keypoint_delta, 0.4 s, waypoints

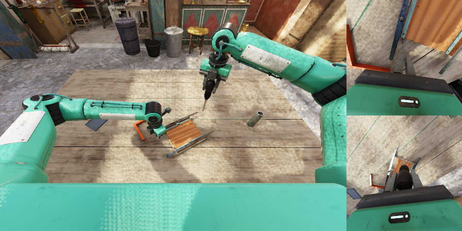R 167 365 438, -1 100 -2, 87 0 -49, 37. L -85 607 327, 0 100 0, 61 0 -79, 8. Base. Head 0 52. Camera 647, 0 79 61, 100 0 0

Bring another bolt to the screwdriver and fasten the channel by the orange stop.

R500499500509500495492500505 L510500518499500495497500504 B500500500 E500500
